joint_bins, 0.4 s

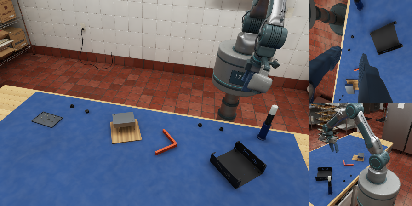R joints 4 34 95 -6 60 89, 571 -63 375, -15 -8 -98, 99 0 -15, 47. Torso joints 348. Base. Camera 1466 -284 884, -79 -16 -59, -23 97 3

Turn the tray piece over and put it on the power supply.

104 148 84 124 158 240 105 128 128 128 128
